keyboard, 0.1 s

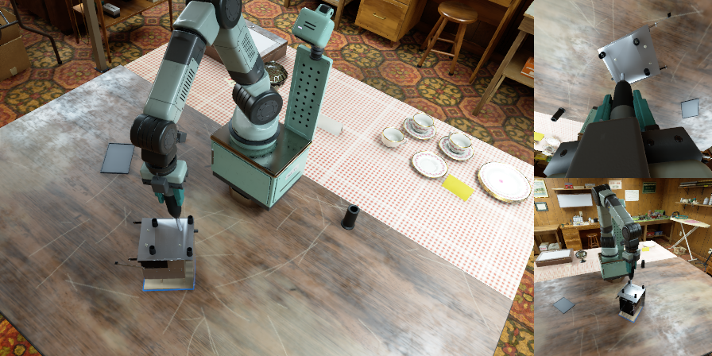R -149 859 676, 9 99 5, -98 8 16, 35. Camera 1198, 8 75 66, 99 -10 0

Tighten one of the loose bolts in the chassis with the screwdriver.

> d4 w2 k1 j2 x35
